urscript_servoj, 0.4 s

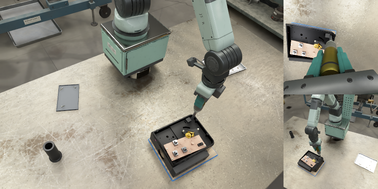R joints 9 32 9 108 3 43 -18, 450 -20 227, -4 11 -99, -26 96 12, 33. Camera 662 -489 829, -46 40 -80, 57 82 8
servoj([0.1509, 0.5560, 0.1539, 1.8884, 0.0457, 0.7523, -0.3170])
rq_move(165)

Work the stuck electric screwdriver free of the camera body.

servoj([0.1520, 0.5579, 0.1540, 1.8854, 0.0460, 0.7567, -0.3188])
rq_move(253)
